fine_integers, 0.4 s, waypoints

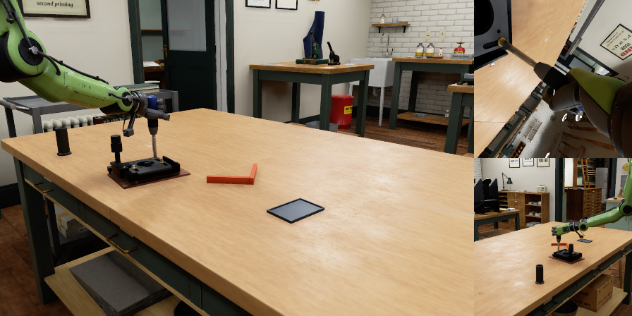R 575 -302 176, 76 -64 -15, 62 77 -16, 0, tips 36 61 104, 19 35 72, 6 33 72, -9 29 68. Base. Camera -475 -916 389, 89 34 -29, 36 -93 -1
57493,-30223,17640,4682,16958,-6364,0,3557,6139,10379,1948,3478,7178,565,3294,7175,-872,2928,6795,0,0,0

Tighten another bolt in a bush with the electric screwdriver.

57518,-30455,17120,4564,17000,-6356,0,3494,6344,10227,2045,4379,5683,565,4194,5575,-892,4034,5001,-12,0,-12
